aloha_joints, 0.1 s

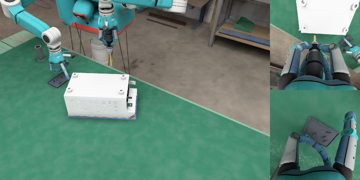R joints 85 17 -88 89 -97 75 -70, 391 18 48, 0 0 -100, 93 -36 0, 0, tips 0 -10 106, 89 0 114, 0 0 105, -89 0 114. L joints 81 87 -54 120 -69 100 38, 367 338 307, -1 0 -100, 96 -28 -1, 22, tips 0 17 123, 19 0 123, 0 -18 122, -17 0 122. Torso joints 413. Base. Camera 1129 886 848, -66 -36 -66, -48 87 0
[1.407, 1.520, -0.945, 2.090, -1.210, 1.749, 0.672, 0.18, 0.000, 0.017, 0.123, 0.019, 0.000, 0.123, 0.000, -0.018, 0.122, -0.017, 0.000, 0.122, 1.481, 0.303, -1.538, 1.554, -1.690, 1.302, -1.221, 0.00, 0.000, -0.010, 0.106, 0.089, 0.000, 0.114, 0.000, 0.000, 0.105, -0.089, 0.000, 0.114, 0.413, 0.000, 0.000, 0.000]

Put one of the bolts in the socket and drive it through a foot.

[1.409, 1.520, -0.944, 2.090, -1.209, 1.751, 0.673, 0.06, 0.001, -0.009, 0.105, -0.019, 0.001, 0.094, 0.003, 0.018, 0.094, 0.017, 0.001, 0.096, 1.472, 0.298, -1.549, 1.546, -1.697, 1.291, -1.293, 0.00, 0.000, -0.007, 0.105, 0.083, 0.000, 0.118, 0.000, -0.004, 0.102, -0.083, 0.000, 0.118, 0.413, 0.000, 0.000, 0.000]
